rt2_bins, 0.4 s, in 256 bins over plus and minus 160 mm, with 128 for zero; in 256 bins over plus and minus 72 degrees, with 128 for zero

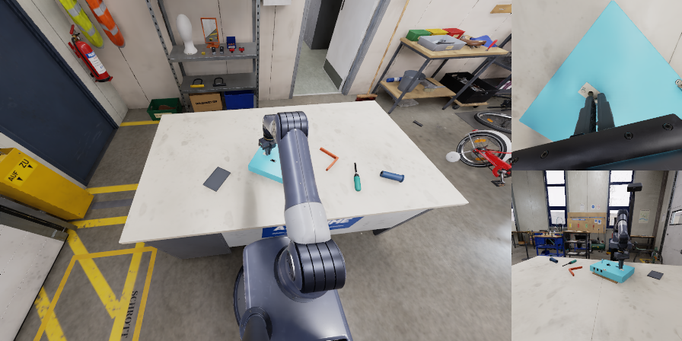R 685 3 84, -1 0 -100, 46 -89 -1, 6. Base. Head -6 54. Camera 15 146 843, 58 -6 -81, -10 -99 0

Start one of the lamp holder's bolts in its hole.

0 128 127 127 128 128 128 231 128 128 128 128 128
